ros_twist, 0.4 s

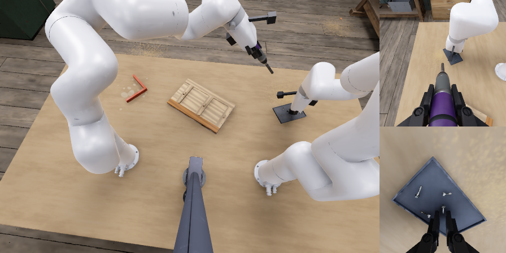R 395 -471 35, -5 -13 -99, 95 -31 0, 11. L 470 -182 314, 0 -71 -71, -100 0 0, 29. Camera -100 7 785, 41 5 -91, 12 -99 0

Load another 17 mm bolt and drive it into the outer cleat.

right_twist: {linear: {x: 0.003, y: -0.003, z: -0.007}, angular: {x: 0.00, y: 0.00, z: 0.00}}
right_gripper: {position: 0.011}
left_twist: {linear: {x: 0.000, y: 0.000, z: 0.000}, angular: {x: 0.00, y: 0.00, z: 0.00}}
left_gripper: {position: 0.000}
